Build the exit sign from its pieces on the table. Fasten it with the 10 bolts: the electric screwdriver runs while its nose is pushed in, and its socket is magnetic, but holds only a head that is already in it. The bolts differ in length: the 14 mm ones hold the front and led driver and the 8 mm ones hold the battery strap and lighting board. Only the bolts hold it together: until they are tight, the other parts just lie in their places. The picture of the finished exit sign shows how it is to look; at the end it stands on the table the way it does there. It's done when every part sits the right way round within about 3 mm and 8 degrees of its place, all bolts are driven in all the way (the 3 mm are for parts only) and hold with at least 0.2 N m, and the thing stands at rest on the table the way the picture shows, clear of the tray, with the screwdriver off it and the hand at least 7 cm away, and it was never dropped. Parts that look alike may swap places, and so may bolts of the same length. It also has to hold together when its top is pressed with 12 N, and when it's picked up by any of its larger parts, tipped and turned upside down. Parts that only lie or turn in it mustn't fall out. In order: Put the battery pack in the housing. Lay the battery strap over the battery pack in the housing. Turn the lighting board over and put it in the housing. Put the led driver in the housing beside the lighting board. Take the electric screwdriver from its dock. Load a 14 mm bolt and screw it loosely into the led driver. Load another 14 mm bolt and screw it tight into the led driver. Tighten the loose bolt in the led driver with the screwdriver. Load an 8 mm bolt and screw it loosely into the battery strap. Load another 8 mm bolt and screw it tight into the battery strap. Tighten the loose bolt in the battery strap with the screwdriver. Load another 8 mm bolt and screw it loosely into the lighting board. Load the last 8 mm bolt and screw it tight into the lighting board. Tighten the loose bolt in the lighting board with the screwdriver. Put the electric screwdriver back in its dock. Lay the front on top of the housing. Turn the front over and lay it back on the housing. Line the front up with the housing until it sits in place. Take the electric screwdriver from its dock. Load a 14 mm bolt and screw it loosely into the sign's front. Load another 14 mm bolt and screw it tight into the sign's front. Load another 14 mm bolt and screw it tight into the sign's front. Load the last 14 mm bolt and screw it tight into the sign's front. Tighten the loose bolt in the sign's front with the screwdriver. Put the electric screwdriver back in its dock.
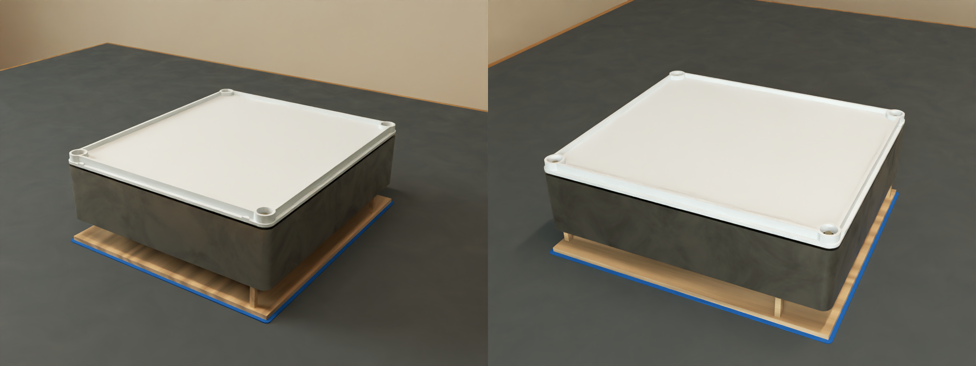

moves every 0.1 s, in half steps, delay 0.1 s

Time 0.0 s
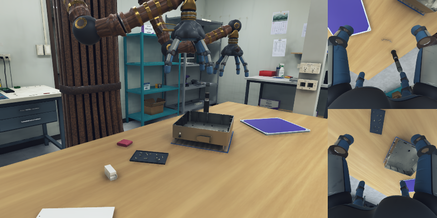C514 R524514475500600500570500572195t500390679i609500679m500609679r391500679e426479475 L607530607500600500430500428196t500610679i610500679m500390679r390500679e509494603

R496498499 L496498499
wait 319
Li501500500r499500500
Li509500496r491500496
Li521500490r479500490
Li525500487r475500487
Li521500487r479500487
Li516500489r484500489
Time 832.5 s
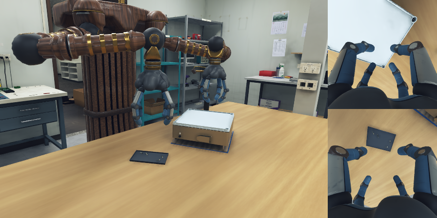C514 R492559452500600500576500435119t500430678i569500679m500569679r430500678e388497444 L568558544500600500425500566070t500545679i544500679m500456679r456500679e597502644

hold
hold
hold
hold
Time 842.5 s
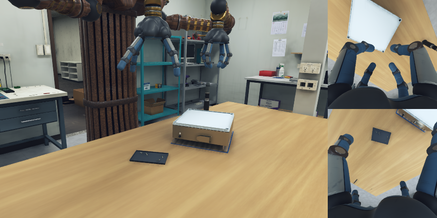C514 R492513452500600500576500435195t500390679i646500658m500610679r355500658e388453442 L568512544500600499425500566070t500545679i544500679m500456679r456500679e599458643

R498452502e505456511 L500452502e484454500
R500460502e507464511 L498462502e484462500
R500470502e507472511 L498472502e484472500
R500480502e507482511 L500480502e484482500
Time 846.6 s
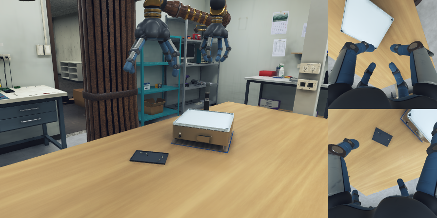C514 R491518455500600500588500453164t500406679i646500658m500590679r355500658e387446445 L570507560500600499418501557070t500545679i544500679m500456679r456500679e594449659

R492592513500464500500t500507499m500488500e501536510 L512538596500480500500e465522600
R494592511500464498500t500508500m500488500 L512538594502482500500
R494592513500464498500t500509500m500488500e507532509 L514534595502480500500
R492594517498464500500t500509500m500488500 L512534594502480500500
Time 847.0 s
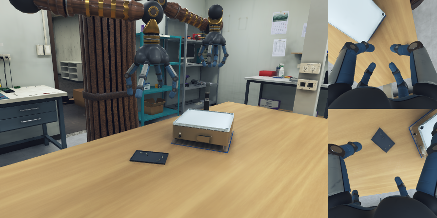C514 R490539458500600501598500480141t500415679i646500658m500575679r355500658e387455448 L572516581500600499410501544070t500545679i544500679m500456679r456500679e586454682

R490592517498464500500t500508500m500488500 L510534592502480500500
R487594519500464498500t500508500m500488500e507532511 L512536590500480500500
R487596519500464498500t500508500m500488500 L510540590500482500500e434506584
R489594521498464498500t500509500m500488500 L510540592502482500500
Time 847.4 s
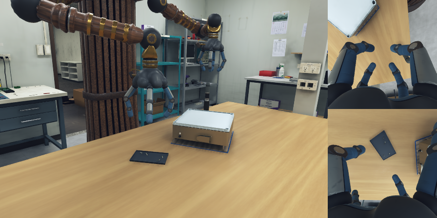C514 R488561461500600500600500509116t500426679i646500658m500561679r355500658e388462450 L575524602500600499404500529070t500545679i544500679m500456679r456500679e572458704

R489594519498466500500t500511500m500488500 L510536596502480500500
R492594515500468500500t500512500m500488497 L510534596502480500500e426490573
R494594513500470498500t500512500m500488492 L512534594500480498500e447446568
R495586509498476498500t500512500m500489490e524530513 L512534590500482500500e470406557
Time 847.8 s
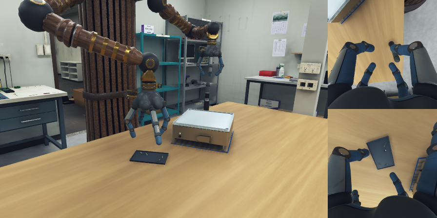C514 R487582465500600500594500535088t500439679i646500658m500547677r355500658e391469453 L578532623500600499401500515070t500545679i544500679m500456679r456500679e554458722

R495576505498484500500t500512500m500489487 L511534584502482500500e484394542
R496558501500492500500t500512496m500488491 L508540574500484500500e495404526
R496540503t500512491m500489495 L504550559500486500500e502428512
R496518501t500511489m500490499 L501554540500490500500e517450496
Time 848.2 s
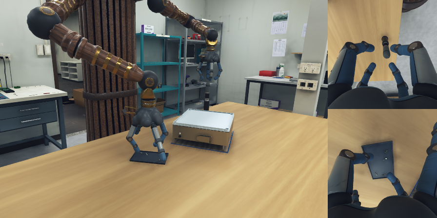C514 R486598466499600500590500545057t500455677i646500658m500532664r355500658e396475456 L580542640500600500400500502070t500545679i544500679m500456679r456500679e549437733

Rt500512488m500488499 L501558522e531472482
R498502502t500511492m500487499 L499562510e522508483
Rt500508496m500489500 L497558506
Rt500506499m500495500 L497558504
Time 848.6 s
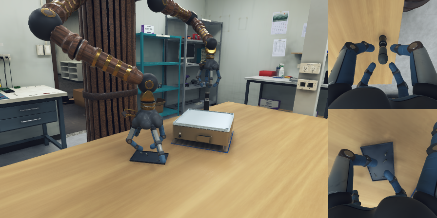C514 R486599467500600500590500544028t500470663i646500658m500518663r354500658e396476457 L581556645500600500400500499070t500545679i544500679m500456679r456500679e553431731

Rt500504500m500497500 L498558500
Rt500504500 L498556498e508544487
Rt500506500 L498556500
Rt500511500m500499500 L498546502
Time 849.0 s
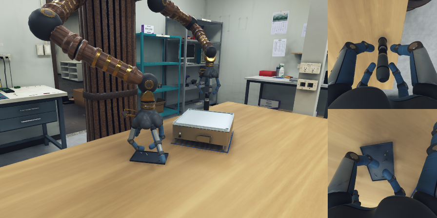C514 R486600467500600500590500544018t500476663i646500658m500514663r354500658e396477457 L581569645500600500400500499070t500545679i544500679m500456679r456500679e553441729

Rt500502499m500496498 L498530502
Rt500505495i495500504m500489492r505500504 L496516499
Rt500509492i492500506m500482486r508500506
Rt500511492i492500506m500484487r508500506
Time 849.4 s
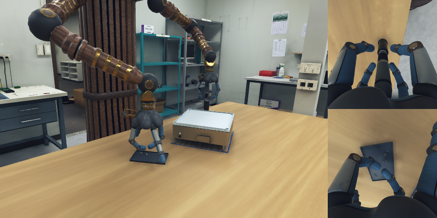C514 R486599467500600500590500544004t500483660i643500659m500507659r357500660e396477457 L581576645500600500400500499070t500545679i544500679m500456679r456500679e553447727

Rt500507496i492500506m500491493r508500506 L498498500
Rt500504498i492500506m500494496r508500506
Rt500503498i492500505m500496496r508500505
Rt500503498i492500505m500496497r508500505
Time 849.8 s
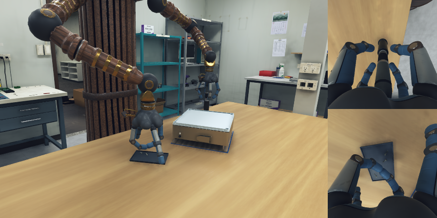C514 R486599467500600500590500544000t500487658i633500667m500502656r367500667e396477457 L581576645500600500400500499070t500545679i544500679m500456679r456500679e553447727

Rt500502499i492500505m500498498r508500505
Rt500501500i492500504m500499500r507500504
Rt500501500i492500504m501500500r508500504 L496500501
Rt500501500i493500504r508500504 L494502501500500498500
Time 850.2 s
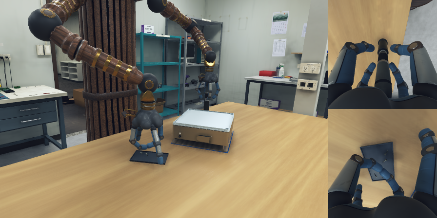C514 R486599467500600500590500544000t500487659i623500673m500503656r376500673e396477457 L581576645500600500400500499070t500545679i544500679m500456679r456500679e553447727

Rt500500499m500501500 L494506499
Rt500499500i495500503m500501501r505500503 L492508499500500498500
Rm500501501 L494508499
Rt500501500m500499500 L496508499
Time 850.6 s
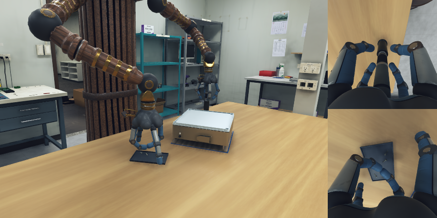C514 R486599467500600500590500544000t500486659i617500676m500504657r383500676e396477457 L580577645501600500400501499070t500545679i544500679m500456679r456500679e552449727

Rt500502499m500498498 L498506500
L498506502
Rt500501499m500499499 Lt500495500i495500500m500504500r504500500
Lt500490500i490500500m500510500r510500500
Rm500500501 Lt500488500i488500500m500512500r512500500
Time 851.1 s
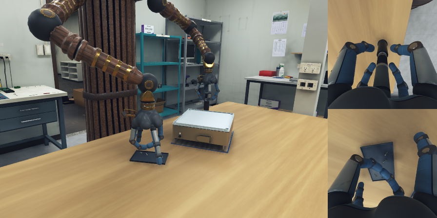C514 R486599467500600500590500544000t500487659i616500677m500504656r385500677e396477457 L580578645501600500400501499068t500544679i544500679m500456679r456500679e552449727

Rm500500501 Lt500488500i487500500m500512500r512500500
Rm500500499 Lt500488500i487500500m500512500r513500500
Rt500500501m500500499 Lt500488500i487500500m500513500r513500500
Rt500499500 Lt500487500i487500500m500513500r513500500
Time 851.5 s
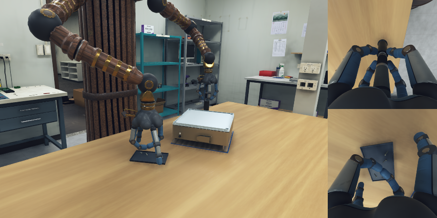C514 R486600467500600500590500544000t500487659i616500677m500504657r385500677e396477457 L580578645501600500400501499039t500528679i529500679m500470679r470500679e552449727

Rt500501500m500499500 Lt500498499i496500498m500505498r505500498
Rt500501499 Lt500491494i485500491m500514491r515500491
Rt500502499m500498499 Lt500481487i472500481m500528481r528500481
Rt500501499 Lt500474483i464500474m500536475r536500474
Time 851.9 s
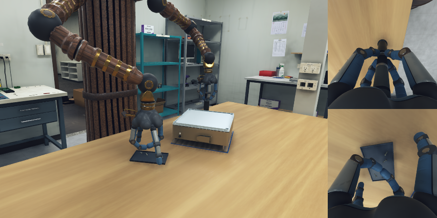C514 R486599467500600500590500544000t500487659i616500677m500504657r385500677e396477457 L580578645501600500400501499026t500522679i522500679m500477679r477500679e552450727

Rm500499499
Rt500500499m500501500 Lt500476484
Rt500499500 Lr535501475
Lm499534476
Rt500501500m500498499
Rt500503498m500496497
Rm500496497
Rm500497498
Rt500501499m500498499
Rt500501500m500499500
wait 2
Rt500500499m500500499
Rt500500499m500501500
Rt500499500m500501501
Rt500501500m500499500
Rt500502499m500497498
hold
Rm500498499
Rt500501500m500499500
Rt500501500m500501500
Rt500499500
Rt500500504i523500486m500509506r477500486
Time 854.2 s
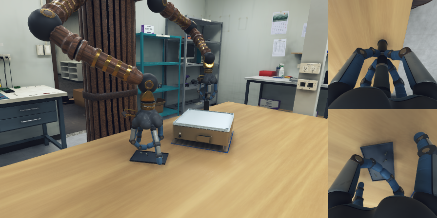C514 R486599467500600500590500544000t500487659i616500677m500504657r385500677e396477457 L580578645501600500400501499023t500521678i521500678m500478678r478500678e552450727

hold
Rt500501503i520500488r480500488
Ri512500491r488500491
Ri508500493r491500493
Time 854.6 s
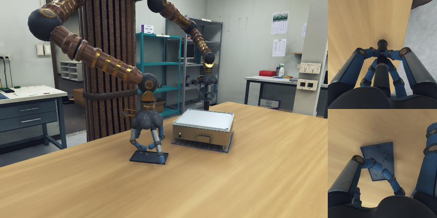C514 R486599467500600500590500544006t500487663i639500663m500512663r361500663e396477457 L580578645501600500400501499023t500521678i521500678m500478678r478500678e552450727

Lr535502475
hold
Ri502500499
Li466500476
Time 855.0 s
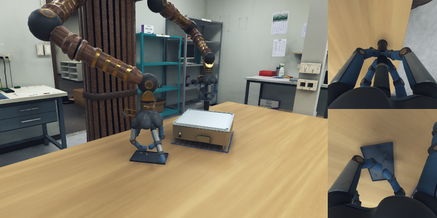C514 R486599467500600500590500544006t500487663i645500658m500512663r354500658e396477457 L580578645501600500400501499023t500521678i521500678m500478678r478500678e552450727

hold
hold
hold
hold
hold
hold
hold
hold
hold
hold
hold
Lm498534476
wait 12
R498504502
R498510502
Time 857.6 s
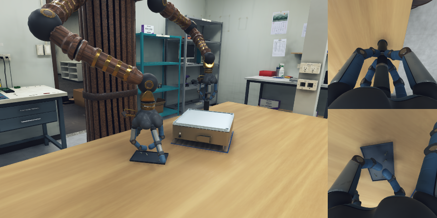C514 R486599467500600500590500544006t500487663i646500657m500512663r354500657e396477457 L580578645501600500400501499023t500521678i521500678m500478678r478500678e552450727

R495518505500502500500
R495524507
R495526507498502500500 Li466501476
R495524507498502500500
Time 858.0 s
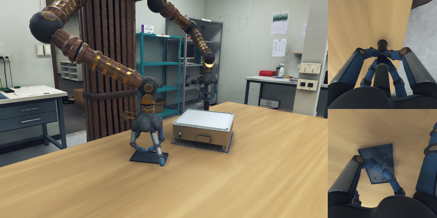C514 R485603468500600500590500543006t500487663i646500657m500512663r354500657e396479458 L580578645501600500400501499023t500521678i521500678m500478678r478500678e552450727

R495518505
R497510504
hold
hold
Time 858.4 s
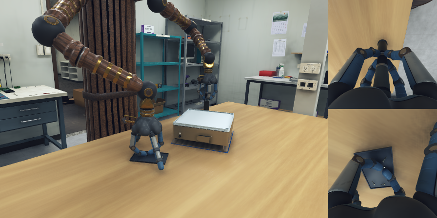C514 R485607469500600500590501543005t500488663i646500657m500512662r354500657e397482460 L580578645501600500400501499023t500521678i521500678m500478678r478500678e552450727

hold
R500502502
hold
Rm500501501
R498502502m500502501
Rt500499501
R497500504m500501501
Rt500504501m500496501
hold
Rt500505500m500495500
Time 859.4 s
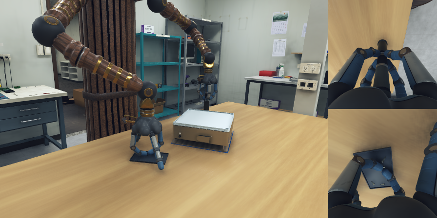C514 R485607469500600499590501543001t500490663i646500657m500510663r354500657e397482460 L580578645501600500400501499023t500521678i521500678m500478678r478500678e552450727

Rt500501499m500499499
Rt500502499i497500503m500497498r504500504
R498498500i495500505r507500506
R498494500i494500505r507500506
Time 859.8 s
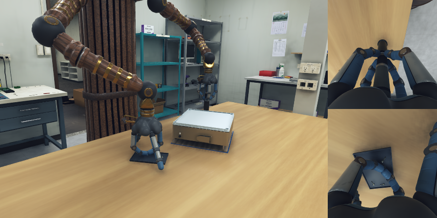C514 R485607469500600500590501543000t500492662i645500659m500508662r356500659e397482460 L580578645501600500400501499023t500521678i521500678m500478678r478500678e552450727

R498488500i494500505r505500504
R498484500r505500503
R498486498t500501499r504500503
R498490500i501500499r505500503
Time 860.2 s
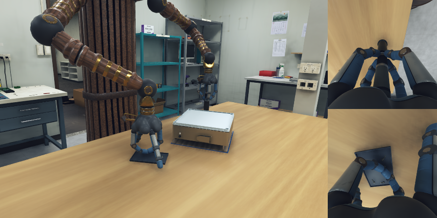C514 R485605469500600499590500543000t500493663i636500666m500508662r364500665e396481459 L580578645501600500400501499023t500521678i521500678m500478678r478500678e552450727

Rr505500503
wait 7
Lr536502474
R498498500
R498496500 L498498502
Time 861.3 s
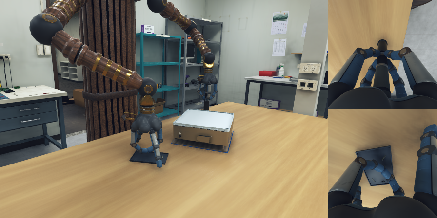C514 R485604469500600500590500543000t500493663i634500668m500508662r369500669e396480459 L580578645501600500400501499023t500521678i521500678m500478678r478500678e552450727

R498488500 L496490501e508490497
R498472502 L496474499
R498452502502502498500 L496456499
R498434500506504497500e484466484 L496434497
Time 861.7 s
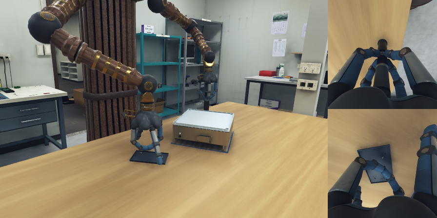C514 R485600469500600500591500542000t500493663i634500668m500508662r369500669e395479458 L580575645501600500400501499023t500521678i521500678m500478678r478500678e553447728

R500426502510508497500 L494418497
R505432509521516497500 L494406497500502500500
R506446513529520494500r500500501 L495408493500508500500
R506460515531522492500 L490422483498524502500m499534477e519434494
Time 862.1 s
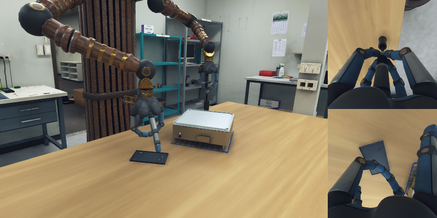C514 R486585471503599511594494534000t500493662i634500668m500508662r369500669e389473455 L580557644502600500400502500023t500521678i521500678m500478678r478500678e552436731

R506470515533526492500e470516516 L484442468496538501500
R506474517536526491500r500499500 L477466457494552501500i466502476
R506474517536526491500r499500499 L474482450494562501500
R506478519533526492500 L469490447494564503500
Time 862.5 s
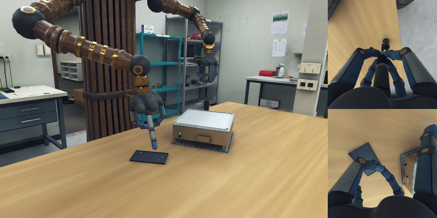C514 R488577475513593533598482512000t500493662i634500668m500508662r369500669e381475458 L576546636500600496405502533023t500521678i521500678m500478678r478500678e557424728

R508474517534524490500r500500499 L469488445492564503500
R506476519534524490500r501500500 L469490445492564501500e548478454
R503476521534524490500 L471492448492566501500
R504474519533526492500 L471494448492566501500
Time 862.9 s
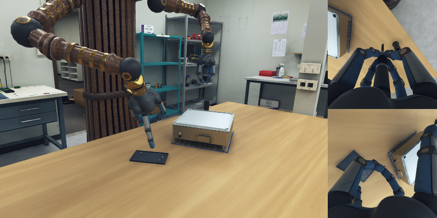C514 R490572480527581552596476488000t500493662i634500668m500508662r369500669e375483465 L570545624496600492433504574023t500521678i521500678m500478678r478500678e567420720

R506472519533526492500 L473494446490564501500m500533477r536501474
R505472521534524490500e479534538 L475492446490564499500e546482441
R505474521534524490500 L475490448488564498500
R503476521534524490500 L475490448488564496500
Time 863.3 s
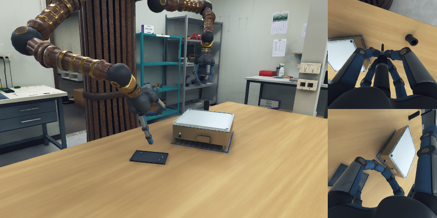C514 R493565485542564564590477464000t500493662i634500668m500508662r369500669e369490473 L564544612492599488477510597023t500521678i521500678m500478678r478500678e577416708

R504476519534524490500 L475490448488564496500
R504478517531524492500 L473488446486562496500e537480436
R504480517529520494500 L473488446484562496500
R502484512521514495500 L473488448485564494500
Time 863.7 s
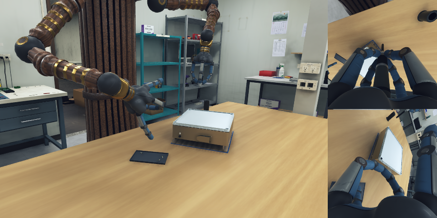C514 R494559489558545568580483443000t500493662i634500668m500508662r369500669e363498484 L558542600487598483526519595023t500521678i521500678m500478678r478500678e585412695

R501490508513510496500 L473488448485564494500
L473486446485562494500
L473488446483562492500e524480426
L471492446483562492500
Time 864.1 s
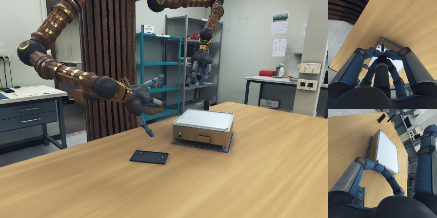C514 R495557490563538567576487436000t500493662i634500668m500508662r369500669e362502490 L553540587483596480568527568023t500521678i521500678m500478678r478500678e591408681

L471492448483562492500
L472490450481562489500
L474490452479562489500
L474492450479560489500e510504451
